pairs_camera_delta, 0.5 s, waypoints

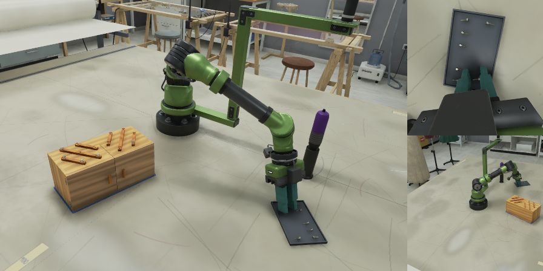R 226 190 830, 12 98 19, -89 19 -42, 21. Camera 1348, 6 -86 -51

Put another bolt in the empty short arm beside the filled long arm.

position x=+1 y=-10 z=-6 rotation rx=+3.2 ry=+2.6 rz=+3.2 grip=+4
